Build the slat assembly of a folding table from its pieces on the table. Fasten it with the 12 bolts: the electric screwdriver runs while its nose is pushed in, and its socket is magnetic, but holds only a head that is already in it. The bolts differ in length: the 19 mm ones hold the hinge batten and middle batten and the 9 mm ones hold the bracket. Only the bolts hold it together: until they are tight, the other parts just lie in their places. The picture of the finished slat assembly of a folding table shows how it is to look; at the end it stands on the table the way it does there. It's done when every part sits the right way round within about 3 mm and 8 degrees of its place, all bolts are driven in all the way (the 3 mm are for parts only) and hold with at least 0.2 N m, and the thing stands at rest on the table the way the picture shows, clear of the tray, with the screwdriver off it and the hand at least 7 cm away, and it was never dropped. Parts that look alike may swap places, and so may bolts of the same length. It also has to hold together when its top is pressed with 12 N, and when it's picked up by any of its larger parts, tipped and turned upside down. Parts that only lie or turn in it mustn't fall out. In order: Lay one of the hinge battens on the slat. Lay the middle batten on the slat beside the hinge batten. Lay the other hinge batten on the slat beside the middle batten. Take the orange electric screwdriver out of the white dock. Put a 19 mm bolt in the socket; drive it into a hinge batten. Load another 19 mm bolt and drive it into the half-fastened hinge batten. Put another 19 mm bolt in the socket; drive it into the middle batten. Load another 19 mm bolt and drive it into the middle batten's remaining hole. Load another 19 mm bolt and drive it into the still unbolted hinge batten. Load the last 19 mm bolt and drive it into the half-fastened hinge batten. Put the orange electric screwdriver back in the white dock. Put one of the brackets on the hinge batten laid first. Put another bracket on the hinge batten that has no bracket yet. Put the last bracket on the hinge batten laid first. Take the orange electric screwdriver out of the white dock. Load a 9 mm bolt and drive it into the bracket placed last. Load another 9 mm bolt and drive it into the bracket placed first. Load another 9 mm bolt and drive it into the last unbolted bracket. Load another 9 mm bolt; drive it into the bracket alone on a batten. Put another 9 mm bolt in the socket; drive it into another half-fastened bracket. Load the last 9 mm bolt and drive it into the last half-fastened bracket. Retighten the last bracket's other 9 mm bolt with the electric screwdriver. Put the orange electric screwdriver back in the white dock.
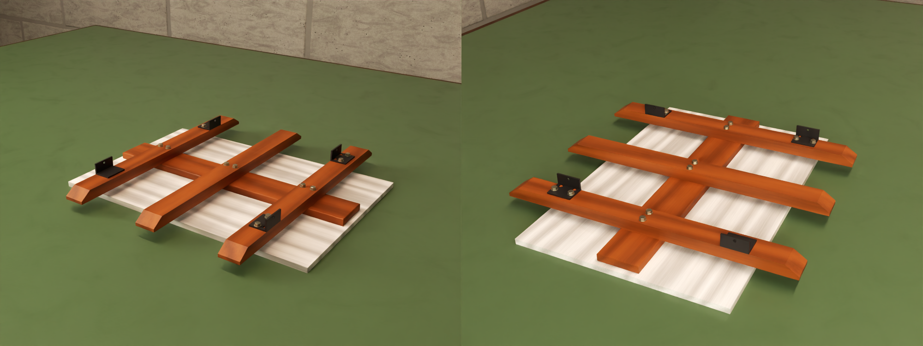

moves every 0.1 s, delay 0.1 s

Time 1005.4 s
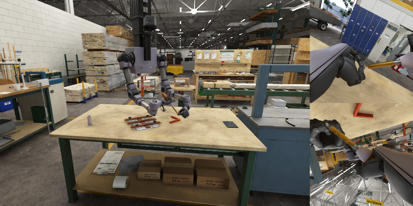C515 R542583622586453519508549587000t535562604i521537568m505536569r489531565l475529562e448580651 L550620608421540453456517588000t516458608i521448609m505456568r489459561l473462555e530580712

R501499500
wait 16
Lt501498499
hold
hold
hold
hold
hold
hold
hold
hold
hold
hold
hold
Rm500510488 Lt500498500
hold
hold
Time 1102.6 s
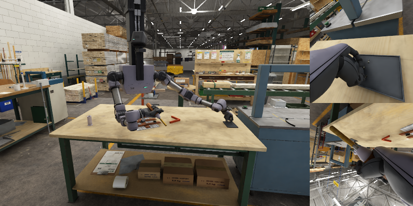C515 R510577531581442513538567564000t535562604i521537569m505535569r489531565l475529562e432611579 L677649636501598482415491448000t515460607i521448609m505455563r488457556l472460551e582589669

Ri500509488m501510490r500512488l498511484
Ri500509488m501510490r500512488l498511484
Ri500509488m501510489r500511488l498511484
Ri500509488m501510489r500511488l498511484
Ri500509488m501510489r500512488l498511484
Ri500509488m501510490r500512488l498511484
Ri500509488m501510490r500512488l498511484
Ri500509488m501510490r500511488l498511484
Ri500509488m501510489r500511488l498511484
Ri500509488m501510489r500511488l498511484
Ri500509488m501510489r500512488l498511484
Ri500509488m501510489r500512488l498511484
Ri500509488m501510490r500512488l498511484
Ri500509488m501510490r500511488l498511484
Ri500509488m501510490r500511488l498511484 Lt502492496i499508495
Ri500509488m501510489r500512488l498511484
Ri500509488m501510489r500512488l498511484 L500501500
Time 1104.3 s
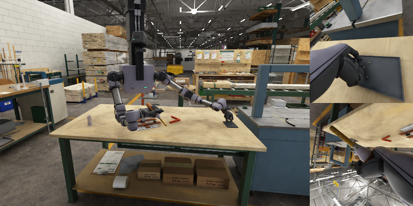C515 R510577531581442513538567564000t535562604i521537569m505536569r489531565l475529562e432611579 L677648636501598482415491448000t515460608i521448609m505455563r488457556l472460551e582588669

Ri500509488m501510489r500512488l498511484 L500504500
Ri500509488m501510489r500511488l498511484 L499507500
Ri500509488m501510490r500511488l498511484 L499508499
Ri500510488m501510490r500512488l498511484 L500506500
Ri500510488m501510490r500512488l498511484 L500504500
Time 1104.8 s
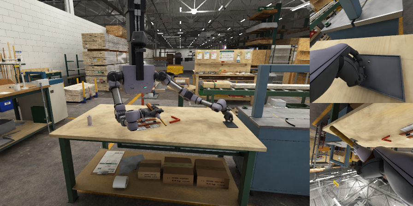C515 R510577531581442513538567564000t535562604i521537569m505535569r489531564l475529562e432611579 L677651636501598482415491448000t515460608i521448609m505455563r488457556l472460551e582589668

Ri500509488m501510489r500512488l498511484 L501503500t502494497i500505496
Ri500509488m501510489r500511488l498511484 Lt501498499i500502499
Ri500509488m501510489r500511488l498511484 Lt500501500i500499500
Ri500510488m501510489r500512488l498511484
Ri500510488m501510490r500512488l498511484 Lt500502500i500499500
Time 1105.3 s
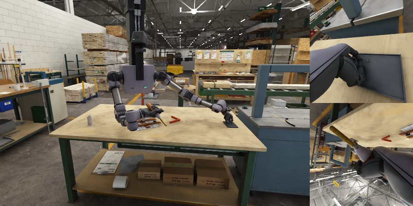C515 R510577531581442513538567564000t535562604i521537569m505535569r489531564l475529562e432611579 L677652636501598482415491448000t515460608i521447609m505455563r488457556l472460551e582590667

Ri500510488m501510490r500512488l498511484 Lt500504500i500496500m500501504r500501503l500501503
Ri500509488m501510490r500511488l498511484
Ri500509488m501510489r500511488l498511484
Ri500510488m501510489r500511488l498511484 L500499500i500498501
Ri500510488m501510489r500512488l498511484 L500495500
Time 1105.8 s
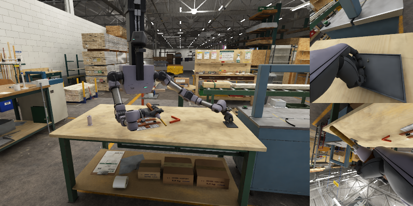C515 R510577531581442513538567564000t535562604i521537569m505536569r489531564l475529562e432611579 L677652636501598482415491448000t515464608i522444608m505456567r488458559l472461554e582590667

Ri500510488m501510489r500512488l498511484 L500491500m500500501r500501501l500501501
Ri500510488m501510490r500512488l498511484 L501487500m500500504r500501504l500501503
Ri500510488m501510490r500511488l498511484 L501487500m500500505r500501505l500501504
Ri500510488m501510490r500511488l498511484 L500486500t500501501m500500505r500501505
Ri500510488m501510489r500511488l498511484 L500488500l500501502
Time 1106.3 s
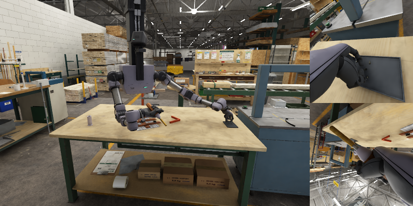C515 R510577531581442513538567564000t535562604i521537569m505536569r489531565l475529562e432611579 L678648636501598482415491448000t515464608i522443609m505457571r489459562l473462557e583588670

Ri500510488m501510489r500512488l498511484 L499493500m500500502r500500502
Ri500510488m501510489r500512488l498511484 Lr500500501
Ri500510488m501510489r500512488l498511484 Ll500500501
Ri500510488m501510489r500511488l498511484
Ri500510488m501510490r500511488l498511484
Ri500510488m501510490r500511488l498511484
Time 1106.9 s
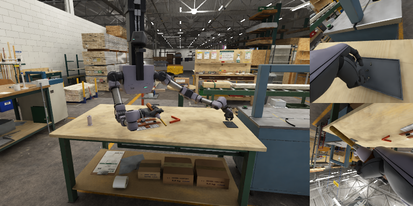C515 R510577531581442513538567564000t535562604i521537569m505536569r489531564l475529562e432611579 L677644636501598482415491448001t515465609i522442609m505457574r489460566l473462560e583586672

Ri500510488m501510490r500512488l498511484
Ri500510488m501510489r500512488l498511484
Ri500510488m501510489r500511488l498511484
Ri500510488m501510489r500511488l498511484
Ri500510488m501510489r500511488l498511484
Ri500510488m501510490r500512488l498511484
Ri500510488m501510490r500512488l498511484
Ri500510488m501510490r500512488l498511484
Ri500510488m501510489r500511488l498511484
Ri500510488m501510489r500511488l498511484
Ri500510488m501510489r500511488l498511484
Ri500510488m501510489r500512488l498511484
Ri500510488m501510489r500512488l498511484
Ri500510488m501510490r500512488l498511484
Ri500510488m501510490r500511488l498511484
Ri500510488m501510490r500511488l498511484
Ri500510488m501510489r500511488l498511484
Ri500510488m501510489r500512488l498511484
Ri500510488m501510489r500512488l498511484
Ri500510488m501510489r500512488l498511484
Ri500510488m501510489r500511488l498511484
Ri500510488m501510490r500511488l498511484
Ri500510488m501510490r500512488l498511484
Ri500510488m501510490r500512488l498511484
Ri500510488m501510489r500511488l498511484
Ri500510488m501510489r500511488l498511484
Ri500510488m501510489r500511488l498511484
Ri500510488m501510489r500512488l498511484
Ri500510488m501510490r500512488l498511484
Ri500510488m501510490r500512488l498511484
Ri500510488m501510490r500511488l498511484
Ri500510488m501510489r500511488l498511484
Ri500510488m501510489r500511488l498511484
Ri500510488m501510489r500512488l498511484
Ri500510488m501510489r500512488l498511484
Ri500510488m501510489r500512488l498511484 L501505499
Ri500510488m501510490r500511488l498511484 L501515498500499500500
Ri500510488m501510490r500511488l498511484 L500519496501498500500
Ri500510488m501510490r500512488l498511484 L499515497
Ri500510488m501510489r500512488l498511484 L500508498
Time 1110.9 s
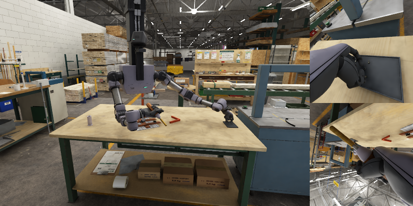C515 R510577531581442513538567564000t535562604i521537569m505536569r489531565l475529562e432611579 L677650635501598483416491446001t515465609i522442609m505457574r489460566l473462560e582589668

Ri500510488m501510489r500511488l498511484 L501505501
Ri500510488m501510489r500511488l498511484 L500503501
Ri500510488m501510489r500511488l498511484
Ri500510488m501510489r500512488l498511485
Ri500510488m501510490r500512488l498511485
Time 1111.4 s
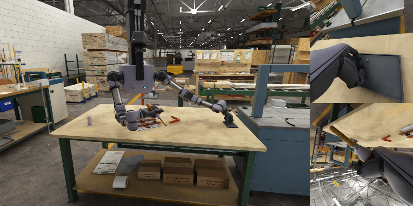C515 R510577531581442513538567564000t535562604i521537569m505535569r489531565l475529562e432611579 L677652635501599483416492446001t515465609i522442609m505457574r489460566l473462560e581590665

Ri500510488m501510490r500511488l498511484
Ri500510488m501510489r500511488l498511484
Ri500510488m501510489r500511488l498511484 L500501500
Ri500510488m501510489r500511488l498511484
Ri500510488m501510489r500511488l498511484 L500502499
Ri500510488m501510489r500511488l498511484 Li500499501
Ri500510488m501510489r500511488l498511484 L500502499
Ri500510488m501510489r500511488l498511484 Lt501500500i500498501
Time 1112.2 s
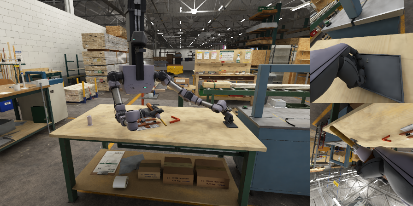C515 R510577531581442513538567564000t535562604i521537569m505536569r489531565l475529562e432611579 L678652635501599483416492446001t515465608i522443609m505457574r489460566l473462560e581590665

Ri500510488m501510489r500511488l498511484
Ri500510488m501510489r500511488l498511484
Ri500510488m501510489r500511488l498511484 Li500497502
Ri500510488m501510489r500511488l498511484
Ri500510488m501510489r500511488l498511484
Ri500510488m501510489r500511488l498511484 L499502500t500498500i500500502
